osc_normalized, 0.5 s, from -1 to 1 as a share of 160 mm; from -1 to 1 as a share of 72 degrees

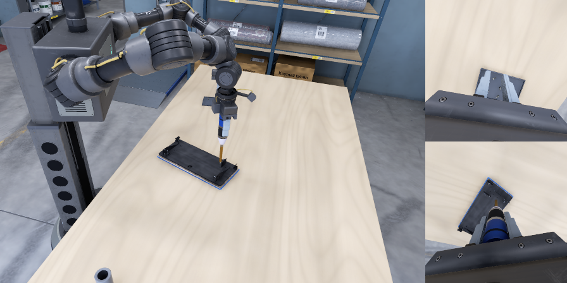R 554 -238 978, 0 0 -100, 17 -98 0, 35. L 618 294 846, 0 -22 -98, -99 13 -3, 25. Base. Camera 402 -1124 1575, 11 80 -59, 99 -9 6

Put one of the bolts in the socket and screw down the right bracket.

[0.013, -0.029, -0.062, 0.000, 0.000, 0.000, 0.54, 0.130, 0.229, -0.216, 0.133, -0.005, -0.014, 0.54, 0.000, 0.000, 0.000]
